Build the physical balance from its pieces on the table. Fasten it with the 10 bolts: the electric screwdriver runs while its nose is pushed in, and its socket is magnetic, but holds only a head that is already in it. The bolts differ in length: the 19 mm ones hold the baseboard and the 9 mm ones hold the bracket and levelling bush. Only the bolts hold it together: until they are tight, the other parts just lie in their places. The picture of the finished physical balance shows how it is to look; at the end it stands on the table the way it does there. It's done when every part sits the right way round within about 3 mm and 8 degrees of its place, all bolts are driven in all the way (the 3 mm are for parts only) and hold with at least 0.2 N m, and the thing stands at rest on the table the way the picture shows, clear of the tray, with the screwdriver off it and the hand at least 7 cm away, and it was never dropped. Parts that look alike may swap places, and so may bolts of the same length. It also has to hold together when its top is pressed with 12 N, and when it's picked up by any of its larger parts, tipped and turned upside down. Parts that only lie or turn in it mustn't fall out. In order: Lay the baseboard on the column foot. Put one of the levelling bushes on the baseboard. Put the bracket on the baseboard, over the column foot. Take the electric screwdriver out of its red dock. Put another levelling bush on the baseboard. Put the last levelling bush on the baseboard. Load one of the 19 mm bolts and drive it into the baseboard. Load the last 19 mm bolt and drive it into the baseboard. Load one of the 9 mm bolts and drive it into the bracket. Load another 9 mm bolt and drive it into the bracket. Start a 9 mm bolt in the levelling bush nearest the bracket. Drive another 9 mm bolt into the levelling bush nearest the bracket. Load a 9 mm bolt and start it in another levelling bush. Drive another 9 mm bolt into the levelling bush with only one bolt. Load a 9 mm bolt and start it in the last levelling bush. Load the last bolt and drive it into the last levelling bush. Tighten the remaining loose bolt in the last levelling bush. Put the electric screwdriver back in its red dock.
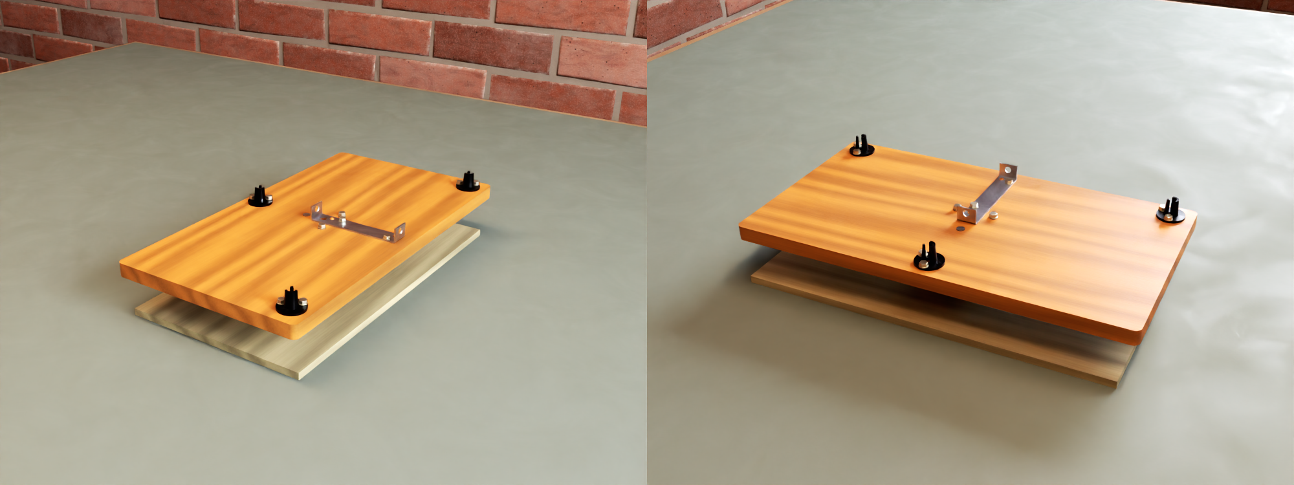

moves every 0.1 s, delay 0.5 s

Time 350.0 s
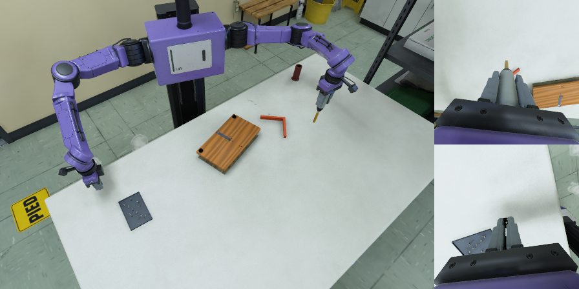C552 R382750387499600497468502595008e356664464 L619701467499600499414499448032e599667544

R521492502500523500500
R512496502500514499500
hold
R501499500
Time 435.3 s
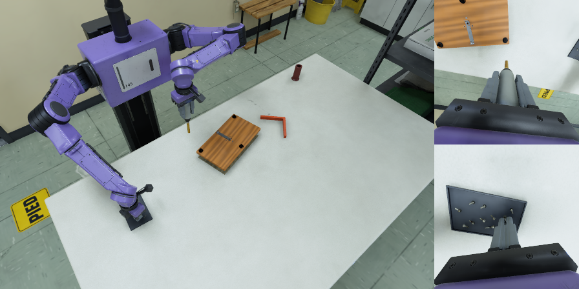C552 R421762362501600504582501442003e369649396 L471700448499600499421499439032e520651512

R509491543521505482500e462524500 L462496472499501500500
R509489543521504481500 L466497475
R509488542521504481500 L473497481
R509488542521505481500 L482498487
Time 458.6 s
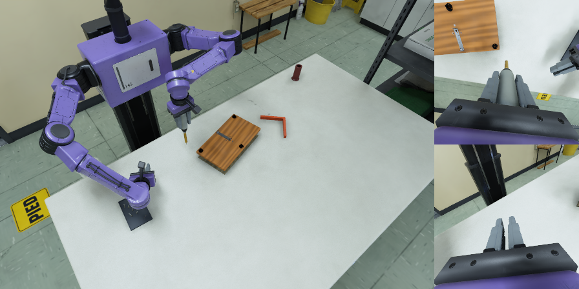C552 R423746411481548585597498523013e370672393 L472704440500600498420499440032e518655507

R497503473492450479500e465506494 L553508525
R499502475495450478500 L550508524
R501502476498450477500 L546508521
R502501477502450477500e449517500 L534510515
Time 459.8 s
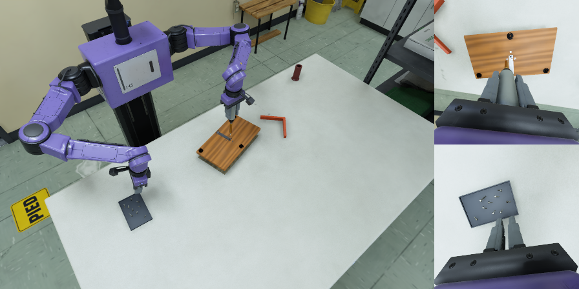C552 R421750382482598489448500585013e349674394 L521715462500600499420499440032e529668543

R494500490523451498500
R493500490523451502500e545509493
R491500490522450506500
R490500490520450509500
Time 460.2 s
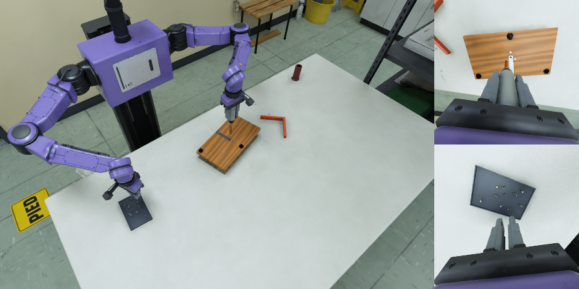C552 R421750377504600509405501532013e340678396 L521716462500600499420499440032e529667543

R489500489518450512500
R489506486514458512500
R490515481509469510500e552507510
R492522483504483507500
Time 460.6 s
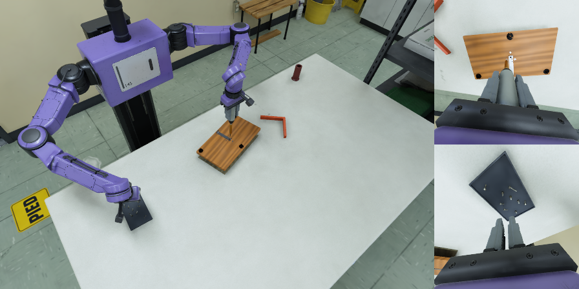C552 R418749375490592537404502471013e355681394 L521716462500600499420500440032e529668543

R495523489501492504500
R498518496
R499510499
hold
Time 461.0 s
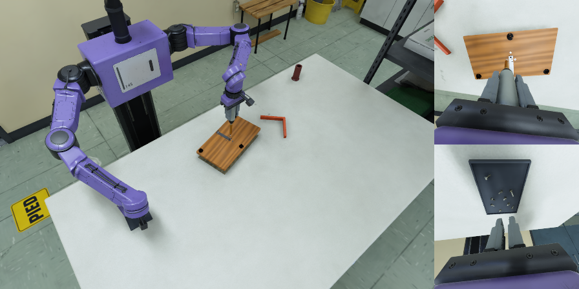C552 R413750372459581542432503427013e371682394 L521716462500600499420500440032e529668543

hold
R500500500
hold
hold
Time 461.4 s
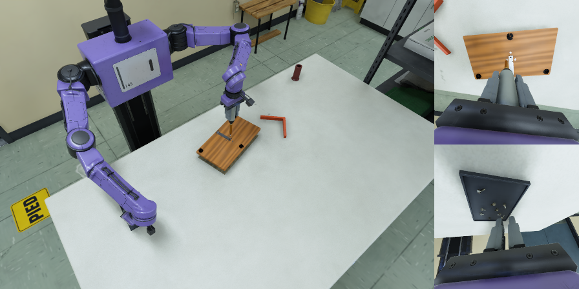C552 R411757367448576539444503417013e382687398 L521716462500600499420499440032e529667543

hold
hold
hold
hold
hold
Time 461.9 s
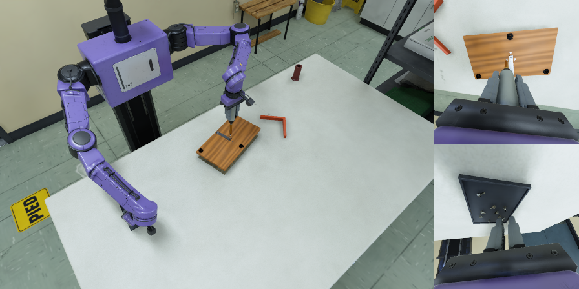C552 R411758367448577538444502417013e382687398 L521716462500600499420499440032e529667543

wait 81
R499502500498500497500 L499501500
R499505500496500494500 L499503500
R499508499494501491500 L498504500
R500510499493501489500 L498503500
R500510499494501491500 L499502500
R501510500496501494500 L500502500
R501509500
R500507500 L500501501
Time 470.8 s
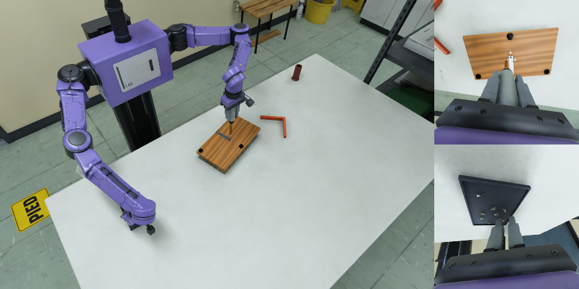C552 R411759367451580535444502417013e379687397 L521717462500600499420499440032e529668543

R499504500
R499502500
hold
hold
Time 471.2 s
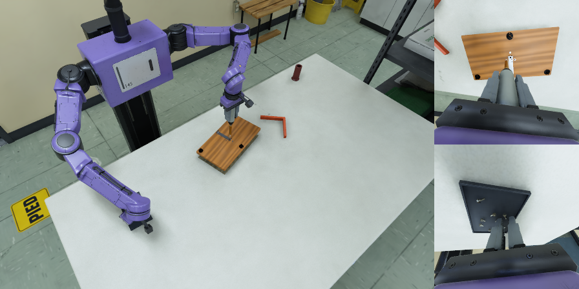C552 R411763367460587530443502418013e371687395 L521719462500600499420500440032e529668543

hold
hold
hold
hold
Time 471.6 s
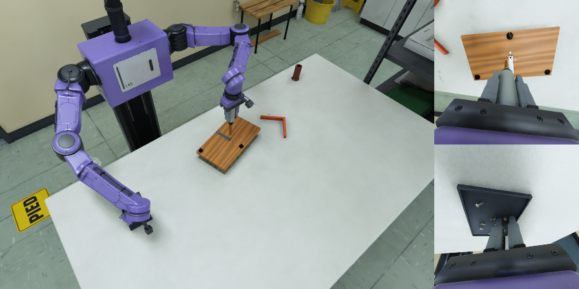C552 R411765366460587530443502418013e371687395 L521719462500600499420499440032e529668543

hold
hold
hold
hold
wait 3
